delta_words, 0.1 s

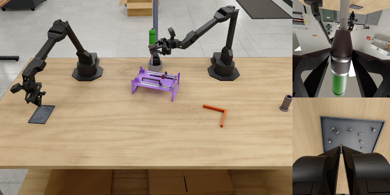R -609 904 1061, -2 100 2, 2 2 -100, 3. L 21 698 1337, -97 -4 -22, 22 1 -98, 36. Camera 956, -1 63 78, 100 1 0

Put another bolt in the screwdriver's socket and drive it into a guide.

R right 23 up 27 near 1 tipaway 2 ccw 10 tipleft 3 close 3 L right 2 up 26 tipright 1 close 10
